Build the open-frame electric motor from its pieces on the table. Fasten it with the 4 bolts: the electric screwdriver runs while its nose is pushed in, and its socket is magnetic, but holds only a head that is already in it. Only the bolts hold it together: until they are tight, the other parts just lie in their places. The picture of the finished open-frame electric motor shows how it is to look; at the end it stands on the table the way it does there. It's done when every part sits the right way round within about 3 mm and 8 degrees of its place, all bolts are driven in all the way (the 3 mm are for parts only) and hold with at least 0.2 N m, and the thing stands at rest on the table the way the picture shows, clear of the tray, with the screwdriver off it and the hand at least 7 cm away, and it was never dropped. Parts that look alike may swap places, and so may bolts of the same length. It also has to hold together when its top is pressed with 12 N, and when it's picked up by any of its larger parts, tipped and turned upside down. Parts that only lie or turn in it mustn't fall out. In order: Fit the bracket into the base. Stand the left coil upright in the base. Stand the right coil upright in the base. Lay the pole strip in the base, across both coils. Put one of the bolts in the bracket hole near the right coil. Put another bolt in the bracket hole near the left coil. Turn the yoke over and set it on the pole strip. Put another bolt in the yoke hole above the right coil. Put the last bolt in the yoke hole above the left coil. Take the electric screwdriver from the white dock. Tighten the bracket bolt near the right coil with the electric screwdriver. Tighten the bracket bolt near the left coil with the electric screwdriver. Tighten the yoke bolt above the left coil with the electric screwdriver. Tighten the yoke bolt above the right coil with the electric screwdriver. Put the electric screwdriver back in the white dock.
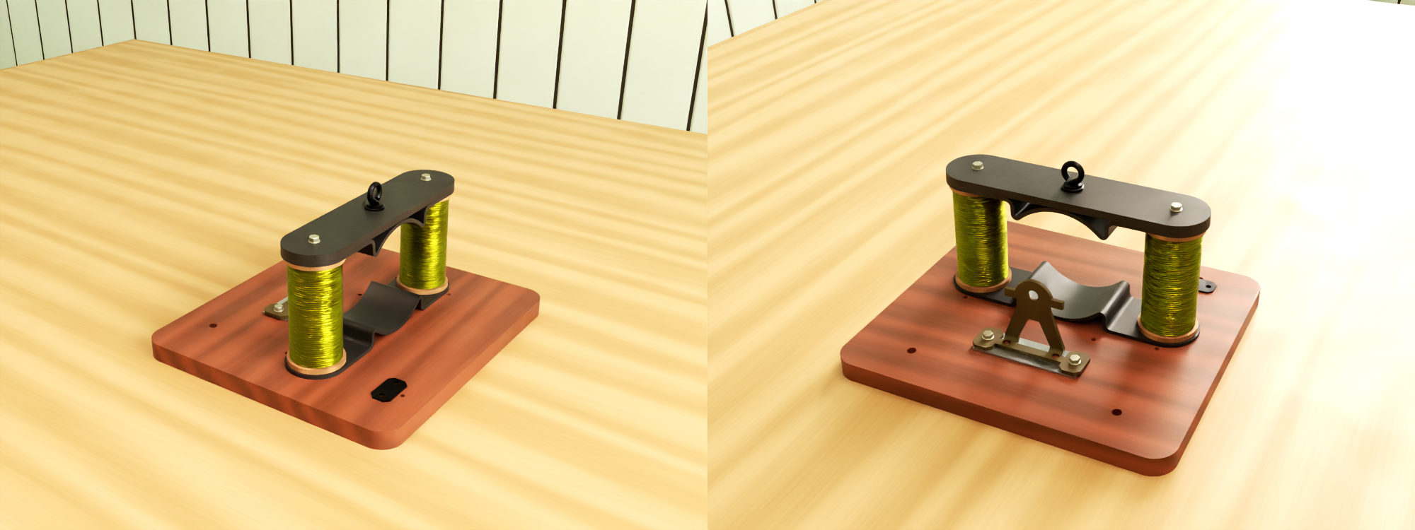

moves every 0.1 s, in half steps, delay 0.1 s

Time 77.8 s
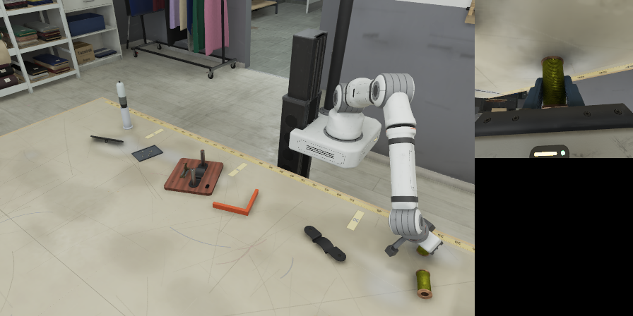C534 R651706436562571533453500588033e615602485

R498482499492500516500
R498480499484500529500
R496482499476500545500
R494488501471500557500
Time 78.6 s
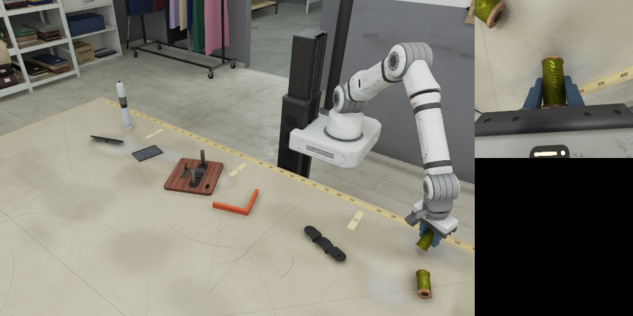C534 R649702435516598509454500589032e629583499

R496512499466500563500
R497516497468500561500
R497520497468500561500
R497518497469500560500
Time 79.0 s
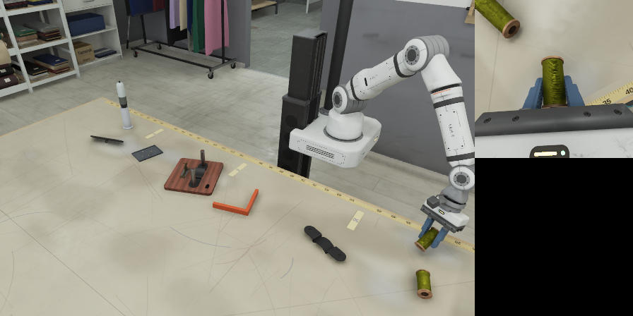C534 R649705435473595485453501588032e643581504

R497520497472500552500
R500518497478498539500
R498518499487500523500
R499516502494500511500
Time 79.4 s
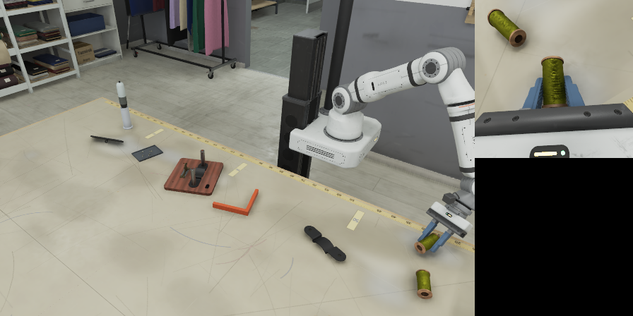C534 R648709435442575468453501588032e656590502

R499512502
R499508502
R500502500
R500500500500500500521
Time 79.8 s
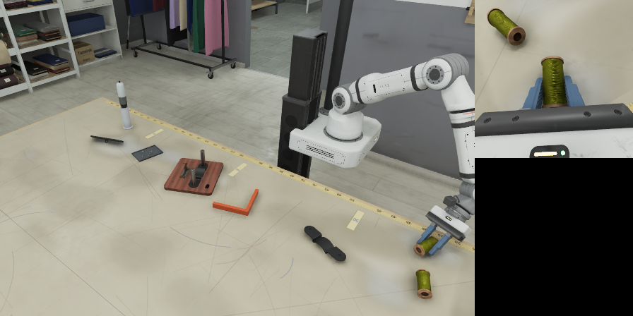C534 R648712435439572466453501588033e658594501

hold
hold
hold
hold
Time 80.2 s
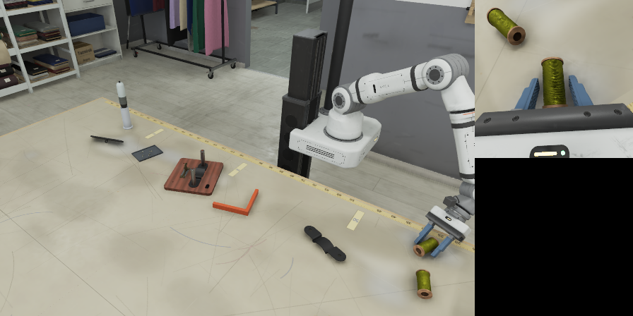C534 R648712435439572466453501588053e658594501

hold
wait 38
R498498499504500493500
R498498499507500485500
R500498500512500476500
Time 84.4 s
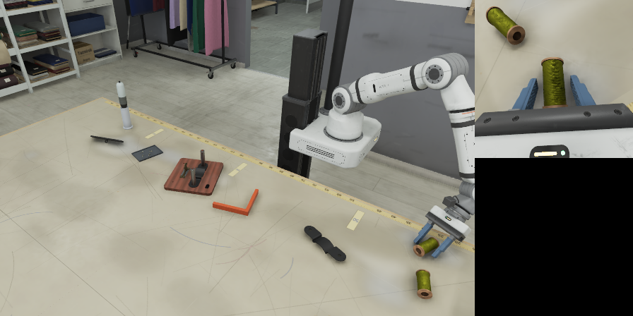C534 R648712434441574467453501588054e657593501

R502500501517500470500
R502500501518500466500
R502502501519500464500
R502502501519500464500
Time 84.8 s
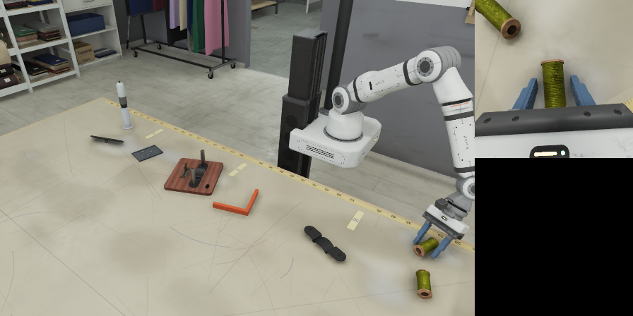C534 R649712435459588477453501588054e650588501

R502502501518500466500
R502502501518500466500
R502500501518500466500
R500500500518500466500
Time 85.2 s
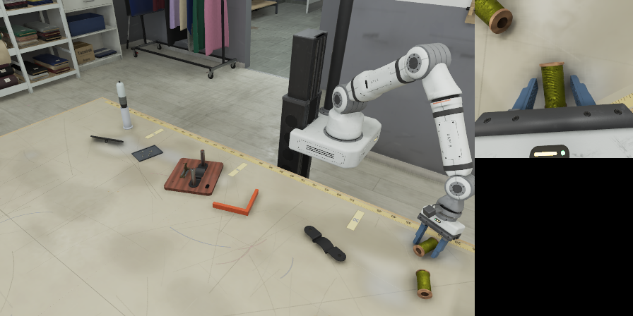C534 R649712435482598489453501588054e642585500

R502500501518500466500
R502502501518500466500
R503500500516498464500
R504498501516498464500
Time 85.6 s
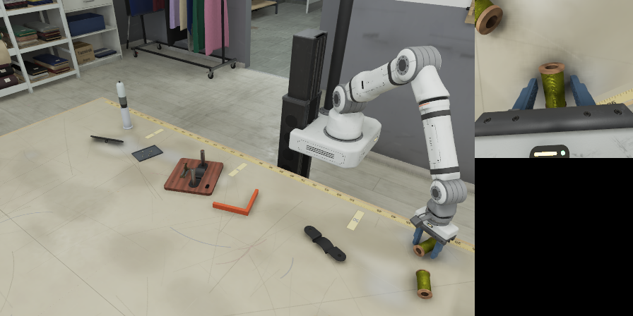C534 R649713435506600502453501588054e634586497

R503498503518500466500
R502498501519500464500
R502498501519500464500
R502498501518500466500
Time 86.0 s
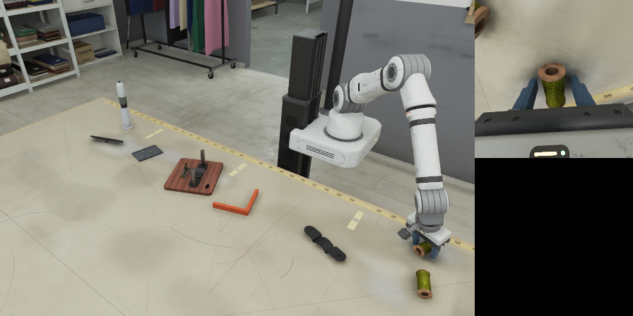C534 R649712435530594515453501588054e626591493

R500496500518500466500
R500496500518500466500
R499498502518500466500
R502498501517500467500
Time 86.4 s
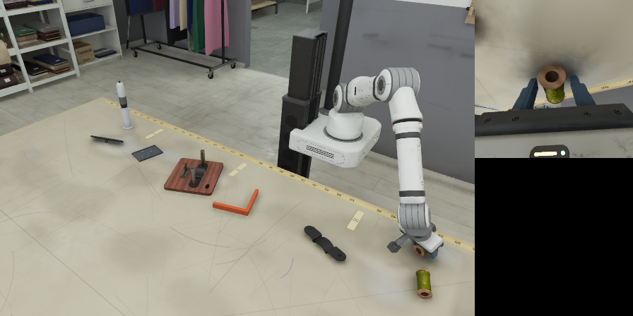C534 R649711435552581527453500588054e619599487

R500498500515500469500
R500500500512500476500
R500502503507500485500
hold
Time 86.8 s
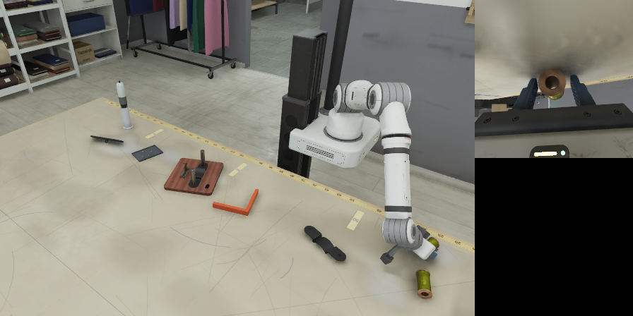C534 R649711435566567535453501588054e613608483

R500500500501500498500
R500500500500500500460
R500502500500500500460
R500500500500500500460
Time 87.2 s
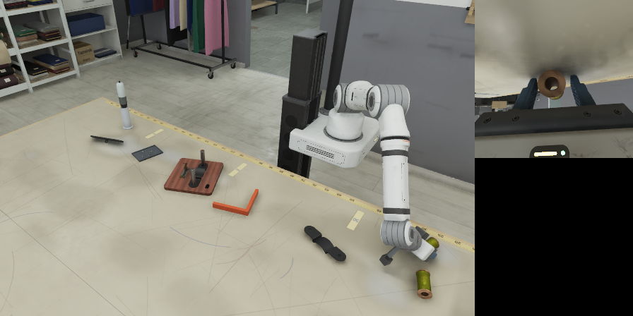C534 R649711436567565535453501588051e613609482

R500500500500500500460
R500500500500500500462
hold
hold
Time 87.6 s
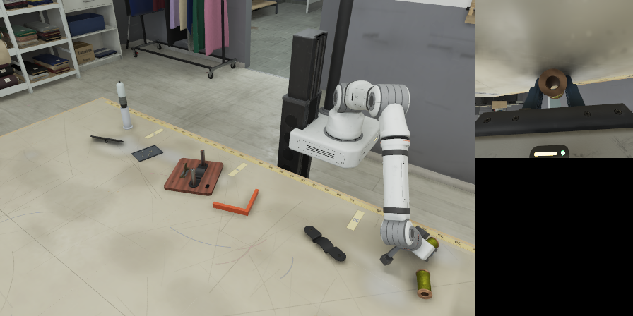C534 R650711436567565535453501588033e613609482

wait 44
R500500500
R499494502
R494488501500502503500
R484476497501504508500
R468470492501506514500
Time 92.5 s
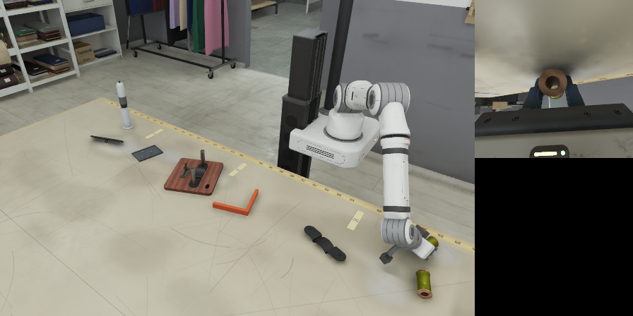C534 R649710436566566534454500589033e613608483

R440468485502510523500
R417472481503514528500
R401472478500516531500
R394474480500516531500
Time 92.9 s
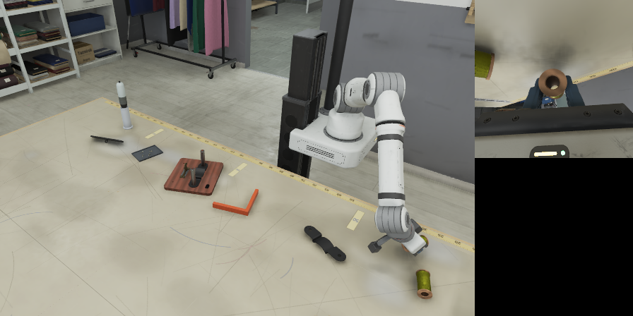C534 R635704432557576530462492592033e609602486

R389474487501514530500
R385476491501514527500
R382478496502512525500
R379476502501512524500
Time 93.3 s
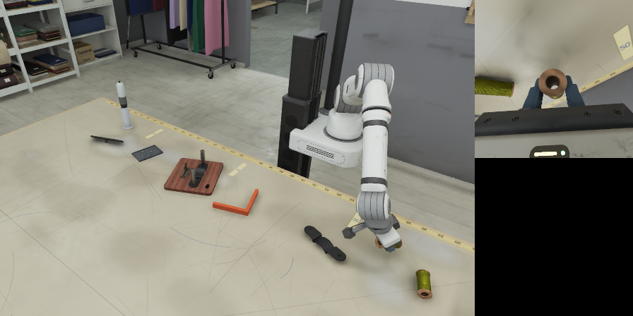C534 R612699429543587525475485596033e602597490

R380476507501512524500
R382476512502510523500
R382478512502510523500
R382480514501510521500
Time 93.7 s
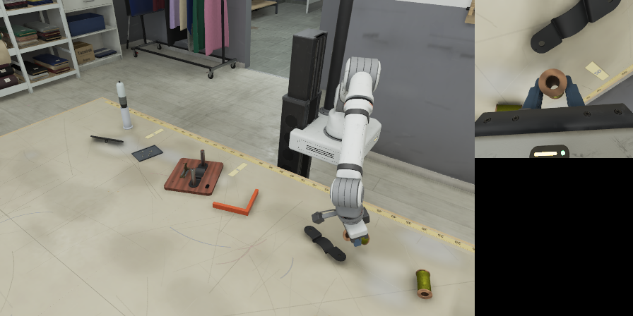C534 R587694430530593523486481597033e593594494

R381478522501510521500
R381478529502510520500
R382480533502510520500
R386484535502508520500
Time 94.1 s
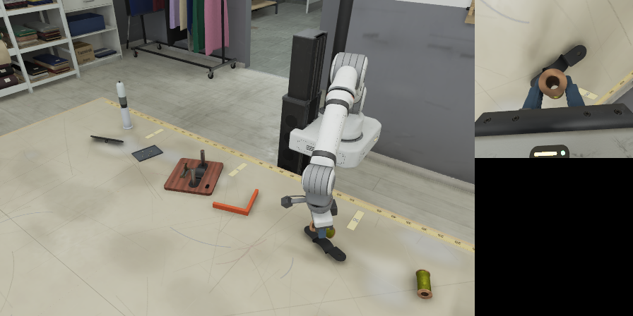C534 R562690435518596522496479598033e585592498

R389482538502508520500
R392482540500508518500
R392482546499510520500
R393484552501510521500
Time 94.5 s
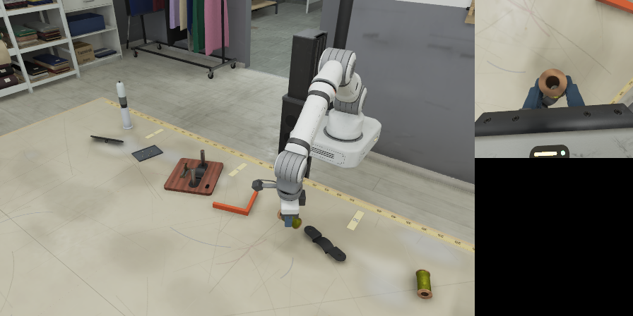C534 R539687443506598521505479598033e577590503

R395484556502510520500
R398484561502508520500
R401480566502508520500
R406478567502510520500
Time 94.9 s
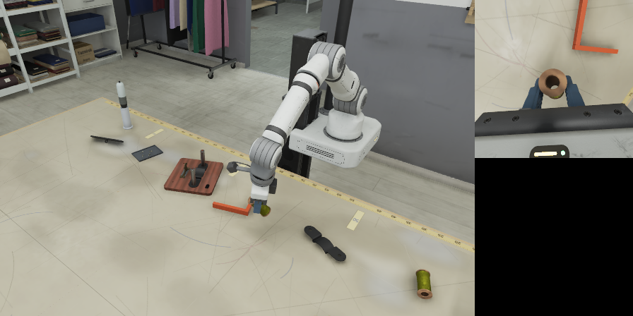C534 R517684455494597522515480597033e570588509

R408480572502510520500
R409482576501510521500
R411484577501510521500
R412488578502510523500
